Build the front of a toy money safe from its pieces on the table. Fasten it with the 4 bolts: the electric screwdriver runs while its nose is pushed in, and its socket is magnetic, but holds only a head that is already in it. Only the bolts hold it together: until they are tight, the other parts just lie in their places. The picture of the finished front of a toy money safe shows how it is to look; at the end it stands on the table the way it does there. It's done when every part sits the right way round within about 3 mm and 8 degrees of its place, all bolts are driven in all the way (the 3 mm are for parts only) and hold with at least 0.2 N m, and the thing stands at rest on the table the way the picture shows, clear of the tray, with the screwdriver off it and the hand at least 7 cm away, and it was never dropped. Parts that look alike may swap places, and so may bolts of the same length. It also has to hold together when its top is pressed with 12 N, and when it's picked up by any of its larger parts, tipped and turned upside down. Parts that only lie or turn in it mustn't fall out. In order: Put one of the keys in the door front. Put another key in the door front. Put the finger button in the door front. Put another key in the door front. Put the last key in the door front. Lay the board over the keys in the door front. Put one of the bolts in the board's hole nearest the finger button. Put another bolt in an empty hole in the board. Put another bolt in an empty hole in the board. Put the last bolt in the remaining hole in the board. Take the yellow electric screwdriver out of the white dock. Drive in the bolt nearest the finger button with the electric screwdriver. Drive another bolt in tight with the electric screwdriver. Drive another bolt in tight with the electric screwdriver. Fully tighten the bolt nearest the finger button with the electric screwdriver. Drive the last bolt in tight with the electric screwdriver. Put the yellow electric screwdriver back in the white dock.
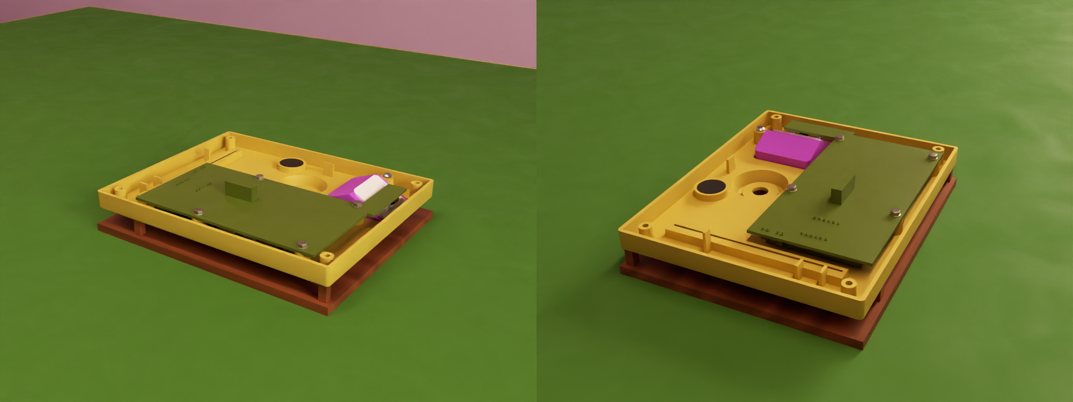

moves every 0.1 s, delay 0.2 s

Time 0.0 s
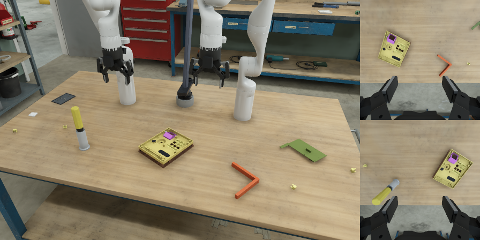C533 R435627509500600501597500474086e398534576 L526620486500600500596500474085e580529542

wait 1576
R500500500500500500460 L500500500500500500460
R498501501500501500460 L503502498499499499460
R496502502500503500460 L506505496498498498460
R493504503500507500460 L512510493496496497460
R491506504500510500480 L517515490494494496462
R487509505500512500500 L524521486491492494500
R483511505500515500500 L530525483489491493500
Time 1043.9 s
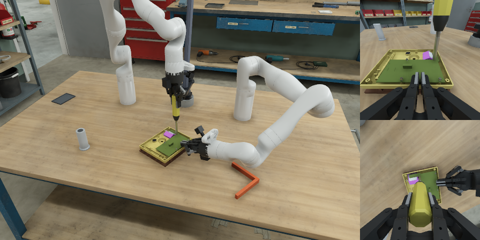C533 R495654513502600501561499421031e432543551 L503692491427530562565501576004e623626466

hold
hold
hold
hold
hold
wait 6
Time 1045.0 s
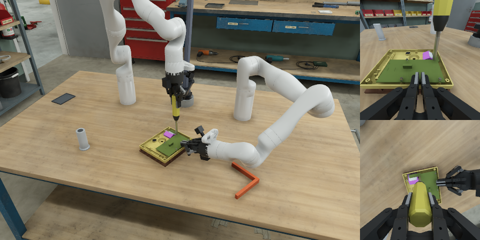C533 R495654513502600501561499421031e432543551 L503692491427530562565501576004e623626466

hold
hold
hold
hold
hold
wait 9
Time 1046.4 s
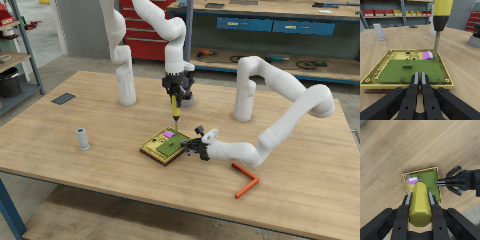C533 R495654513502600501561499421031e432543551 L503692491427530562565501576004e623626466

hold
hold
hold
hold
hold
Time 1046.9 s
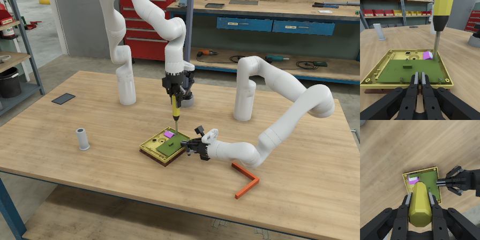C533 R495654513502600501561499421031e432543551 L503692491427530562565501576004e623626466

hold
hold
hold
hold
hold
hold
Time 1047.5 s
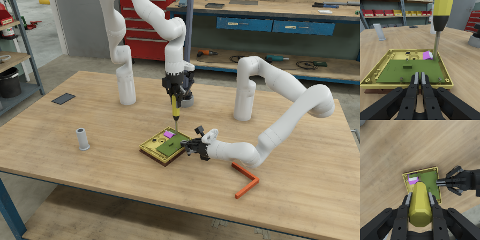C533 R495654513502600501561499421031e432543551 L503692491427530562565501576004e623626466

hold
hold
hold
hold
hold
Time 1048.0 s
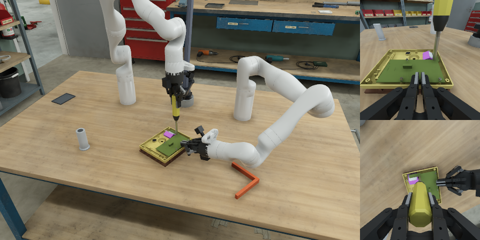C533 R495654513502600501561499421031e432543551 L503692491427530562565501576004e623626466

hold
hold
hold
hold
hold
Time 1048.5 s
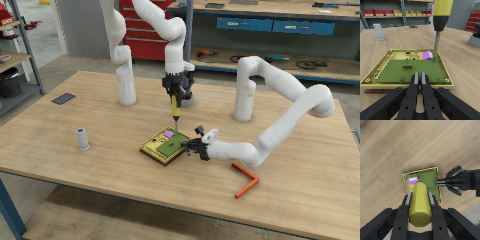C533 R495654513502600501561499421031e432543551 L503692491427530562565501576004e623626466

hold
hold
hold
hold
hold
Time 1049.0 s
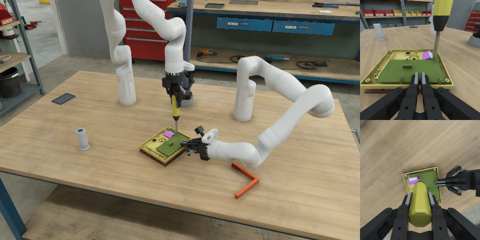C533 R495654513502600501561499421031e432543551 L503692491427530562565501576004e623626466

hold
hold
hold
hold
hold
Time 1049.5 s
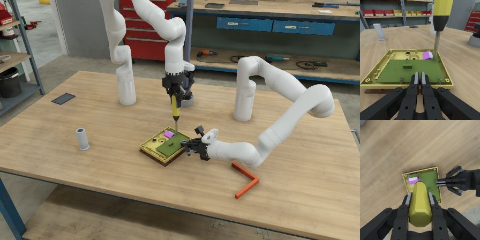C533 R495654513502600501561499421031e432543551 L503692491427530562565501576004e623626466

hold
hold
hold
hold
hold
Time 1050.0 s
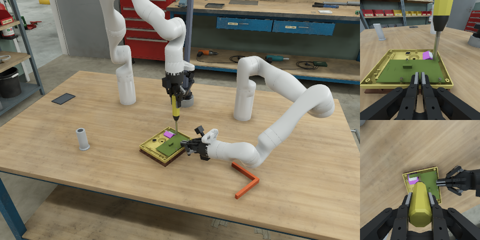C533 R495654513502600501561499421031e432543551 L503692491427530562565501576004e623626466

hold
hold
hold
hold
hold
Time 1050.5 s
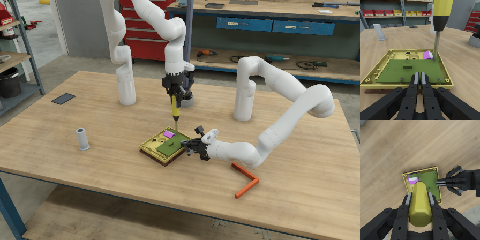C533 R495654513502600501561499421031e432543551 L503692491427530562565501576004e623626466

hold
hold
hold
hold
hold
